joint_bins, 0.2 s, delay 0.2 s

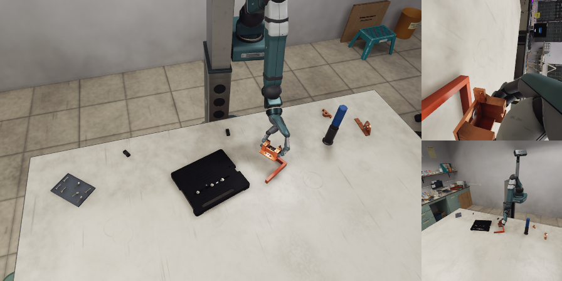R joints 89 45 118 -38 -59, 54 -582 85, -50 -49 -71, 70 -71 -1, 66, tips 16 6 125, 24 87 125, 7 87 125. Torso joints 636. Base. Camera -282 -1317 1047, 7 64 -76, 99 -11 0

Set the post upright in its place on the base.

132 128 127 129 128 136 128 128 128 128 128 128 128 128 128 128 128 128 105
